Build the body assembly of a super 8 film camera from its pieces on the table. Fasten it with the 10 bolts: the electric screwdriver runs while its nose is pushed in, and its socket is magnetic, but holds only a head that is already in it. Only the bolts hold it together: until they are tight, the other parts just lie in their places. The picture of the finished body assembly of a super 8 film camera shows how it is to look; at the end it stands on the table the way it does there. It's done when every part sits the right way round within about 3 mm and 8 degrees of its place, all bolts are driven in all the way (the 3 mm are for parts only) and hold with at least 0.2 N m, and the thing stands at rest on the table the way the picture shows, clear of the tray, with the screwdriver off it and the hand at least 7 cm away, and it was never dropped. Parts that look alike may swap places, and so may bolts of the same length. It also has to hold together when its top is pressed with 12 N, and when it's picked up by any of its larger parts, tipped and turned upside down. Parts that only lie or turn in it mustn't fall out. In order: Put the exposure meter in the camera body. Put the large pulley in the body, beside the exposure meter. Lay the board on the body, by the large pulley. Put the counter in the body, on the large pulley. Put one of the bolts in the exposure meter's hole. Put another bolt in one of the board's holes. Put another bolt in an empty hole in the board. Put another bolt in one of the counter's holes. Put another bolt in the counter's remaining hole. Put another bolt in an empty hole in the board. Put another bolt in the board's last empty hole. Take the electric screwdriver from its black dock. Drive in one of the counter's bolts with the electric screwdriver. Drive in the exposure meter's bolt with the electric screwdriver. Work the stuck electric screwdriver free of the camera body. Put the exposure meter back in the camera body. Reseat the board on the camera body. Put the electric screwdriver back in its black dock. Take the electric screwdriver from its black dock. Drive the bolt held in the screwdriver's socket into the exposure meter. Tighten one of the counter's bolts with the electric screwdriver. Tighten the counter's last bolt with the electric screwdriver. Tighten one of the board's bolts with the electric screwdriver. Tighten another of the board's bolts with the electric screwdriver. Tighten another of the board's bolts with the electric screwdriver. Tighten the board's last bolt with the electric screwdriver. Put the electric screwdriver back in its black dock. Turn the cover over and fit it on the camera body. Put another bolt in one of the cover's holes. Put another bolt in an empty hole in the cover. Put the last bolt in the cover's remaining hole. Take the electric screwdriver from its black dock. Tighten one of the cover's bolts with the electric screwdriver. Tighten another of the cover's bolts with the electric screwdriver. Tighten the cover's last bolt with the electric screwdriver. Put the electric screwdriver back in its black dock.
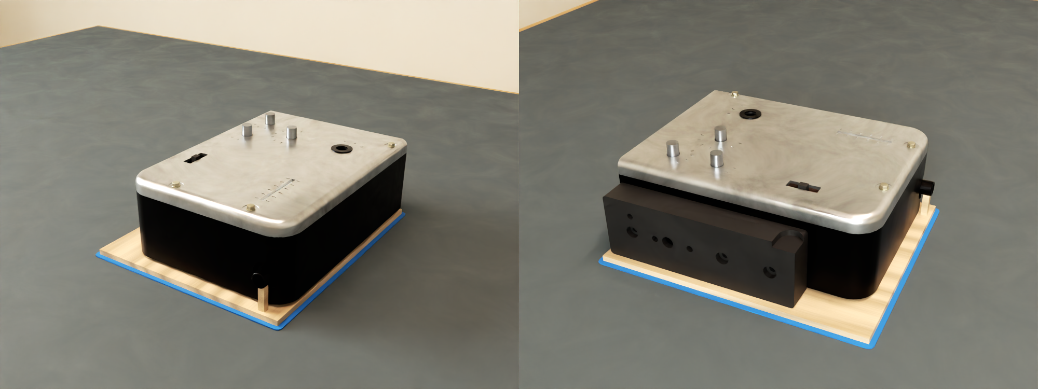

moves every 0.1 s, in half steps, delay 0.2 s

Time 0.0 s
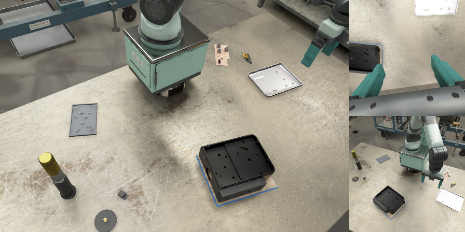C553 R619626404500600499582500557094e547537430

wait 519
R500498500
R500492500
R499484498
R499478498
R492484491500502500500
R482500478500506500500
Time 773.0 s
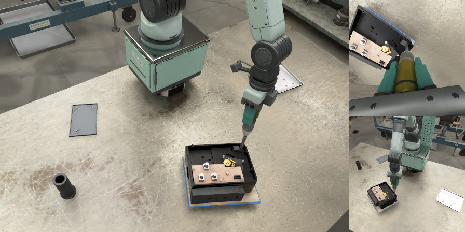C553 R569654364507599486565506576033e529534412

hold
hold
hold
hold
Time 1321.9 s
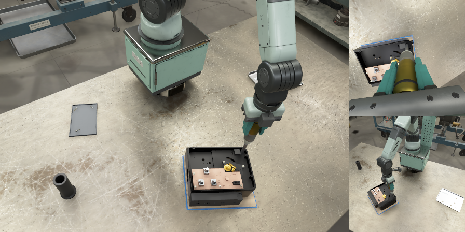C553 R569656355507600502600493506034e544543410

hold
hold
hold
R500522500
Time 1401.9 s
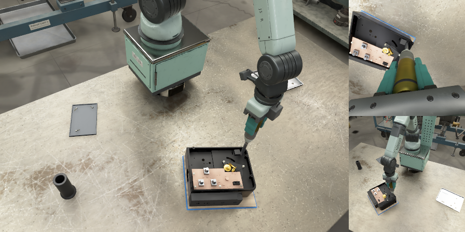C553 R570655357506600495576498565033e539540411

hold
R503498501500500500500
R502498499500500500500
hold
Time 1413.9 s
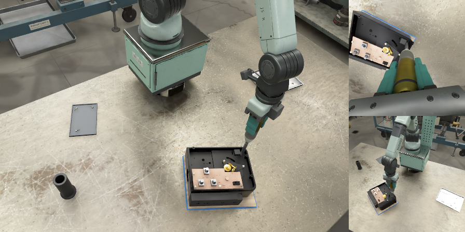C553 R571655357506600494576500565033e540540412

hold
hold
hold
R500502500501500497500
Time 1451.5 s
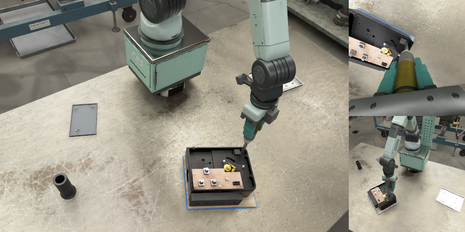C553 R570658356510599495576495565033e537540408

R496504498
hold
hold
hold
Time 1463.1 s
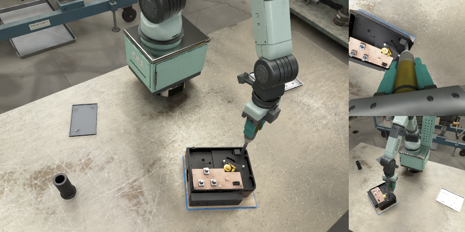C553 R570658356508600495576497565034e538541409

hold
hold
hold
hold
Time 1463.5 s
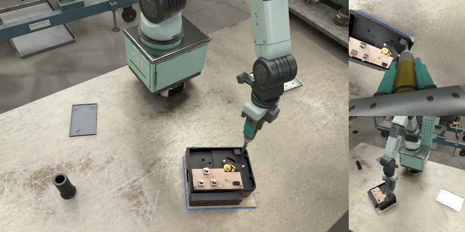C553 R570658356509599495576496565034e538540409

hold
hold
hold
hold
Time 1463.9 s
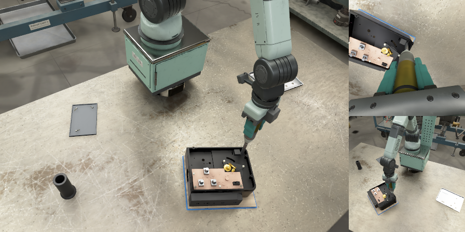C553 R570658356509600495576496565034e538541409

hold
R498500497
R498498497
hold
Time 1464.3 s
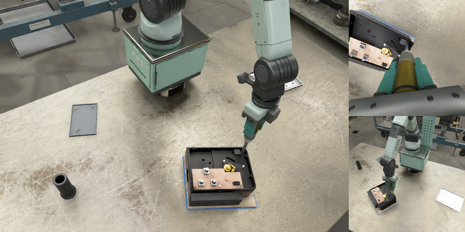C553 R570658356509600495576497565033e538540409

hold
hold
hold
hold
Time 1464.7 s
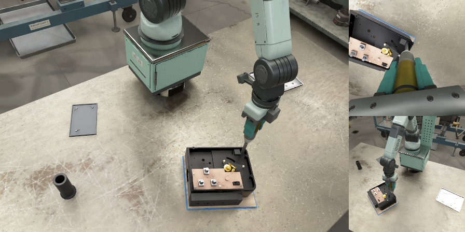C553 R570658356508600495576497565034e538540409

hold
hold
hold
hold
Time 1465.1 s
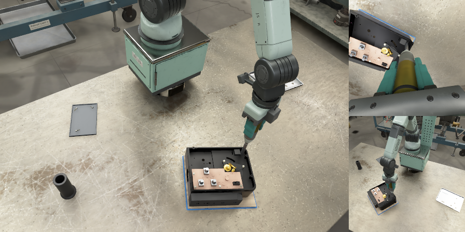C553 R570658356509600495576497565033e538540409

hold
hold
hold
hold
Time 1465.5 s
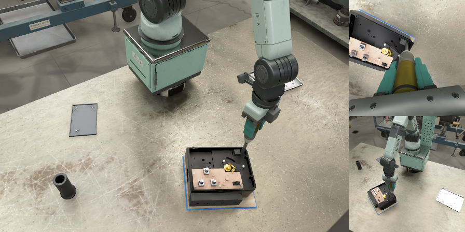C553 R570658356508600496576497565033e538541409

hold
hold
hold
R498498497
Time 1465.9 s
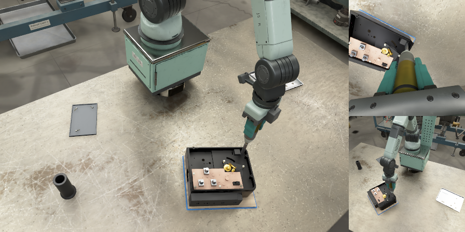C553 R570658356508600496576497565034e538541409

hold
hold
hold
hold
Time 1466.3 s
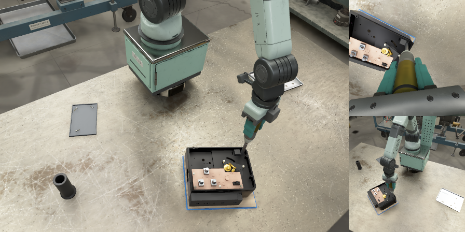C553 R570657356508600496576497565034e538541409

hold
hold
hold
hold
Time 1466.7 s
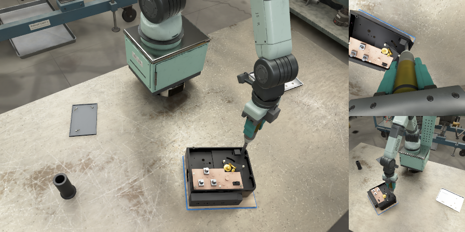C553 R570657356508600495576497565034e538540409

hold
hold
hold
hold
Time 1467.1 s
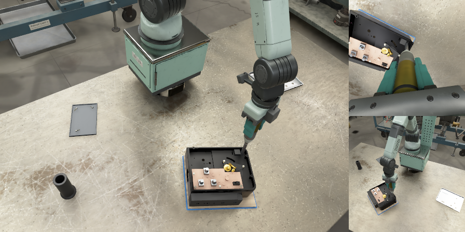C553 R570657356509600495576497565033e538540409

hold
hold
hold
hold
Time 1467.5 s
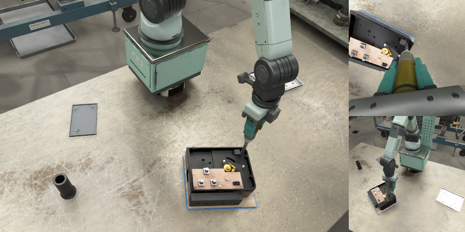C553 R570657356508600496576496565034e538540409

hold
R498502497
R498500497
hold
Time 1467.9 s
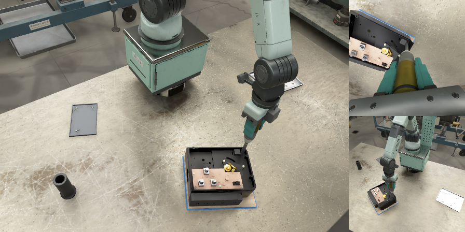C553 R570657356509600496576496565033e538540409

hold
hold
hold
R499498498
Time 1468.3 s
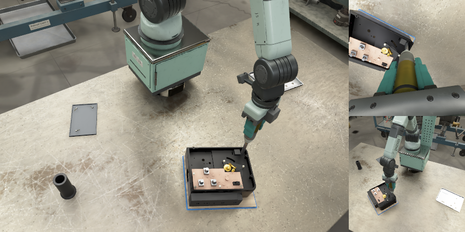C553 R570657356509600496576496565034e538540409

hold
hold
hold
hold
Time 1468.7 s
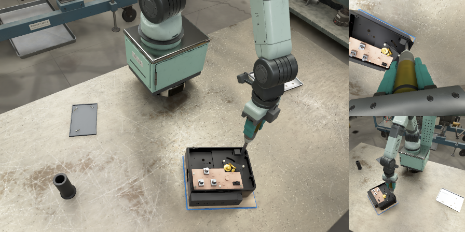C553 R570657356509599495576496565034e538540409

hold
hold
hold
hold
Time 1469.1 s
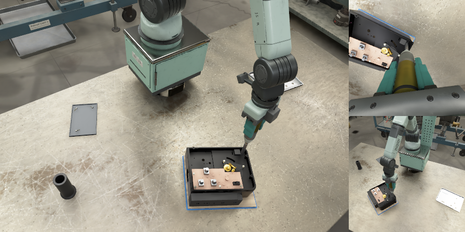C553 R570657356509599495576496565034e538540409

hold
hold
hold
hold
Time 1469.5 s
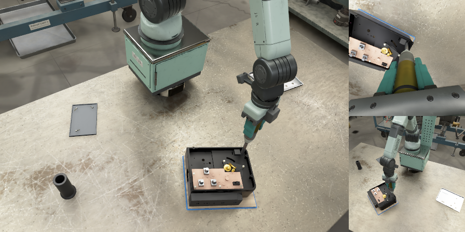C553 R570657356509599495576496565034e538540409

hold
hold
hold
hold
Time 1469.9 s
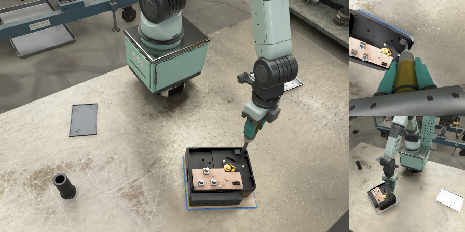C553 R570657356509599495576496565034e538540409

hold
hold
hold
hold
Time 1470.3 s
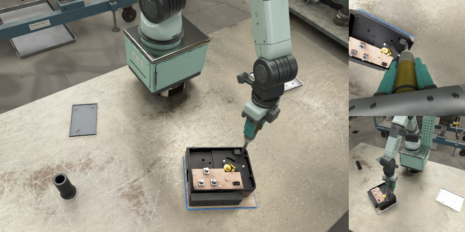C553 R570657356509599495576496565034e538540409

hold
hold
hold
hold
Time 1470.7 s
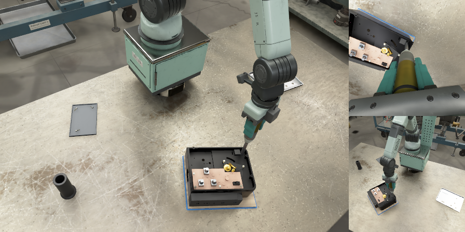C553 R570657356510599495576496565033e538540409

hold
hold
hold
hold
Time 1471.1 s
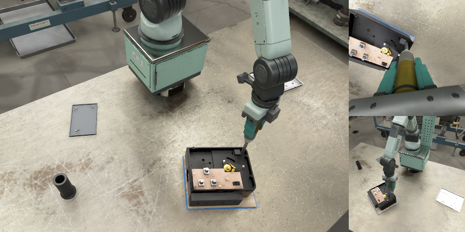C553 R570657356509599495576496565034e538540409

hold
hold
hold
hold
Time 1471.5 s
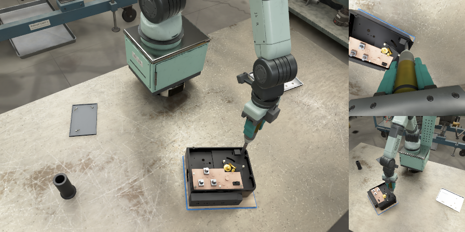C553 R570657356510599495576496565033e538540409

hold
hold
hold
hold
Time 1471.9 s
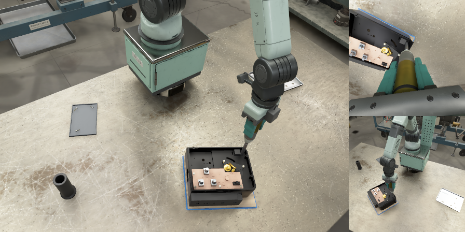C553 R570657356509599495576496565033e538540409

hold
hold
hold
R497504499
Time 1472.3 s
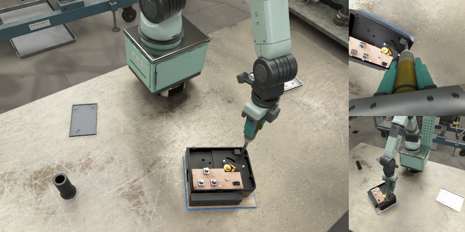C553 R570657356509599495576496565033e538540409

R497502499
hold
hold
hold
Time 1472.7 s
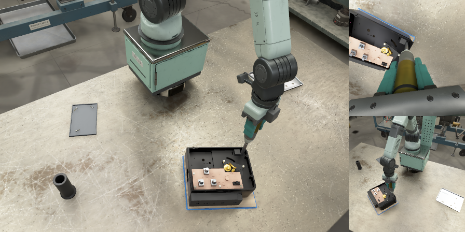C553 R570657356509599495576496565034e538540409

hold
hold
hold
hold
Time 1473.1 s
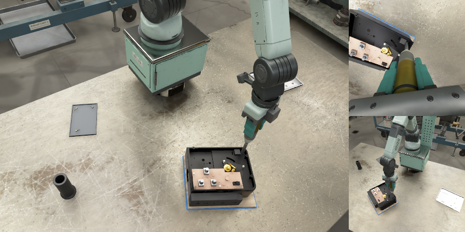C553 R570657356509599495576496565034e538540409

hold
hold
hold
hold
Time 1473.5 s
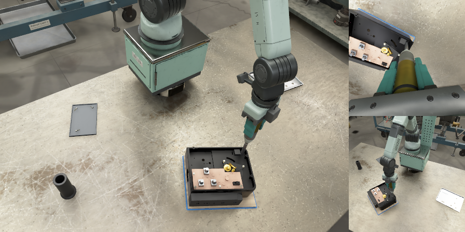C553 R570657356509599495576496565034e538540409

hold
hold
hold
hold
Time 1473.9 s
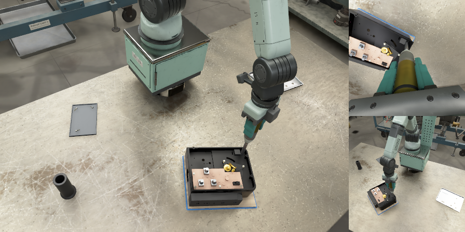C553 R570657356510599495576496565033e537540409

hold
R497504499
R497502499
hold
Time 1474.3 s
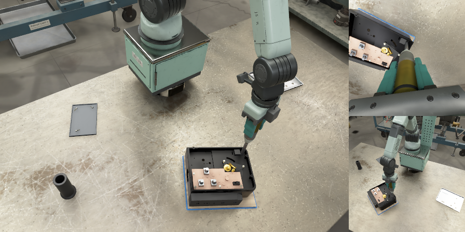C553 R570657356510599495576496565034e538540409

R497502499
hold
hold
hold
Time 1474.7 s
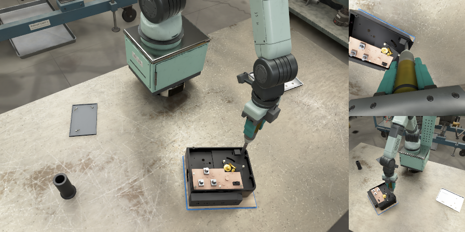C553 R570657356509599495576496565034e538540409

hold
hold
hold
hold
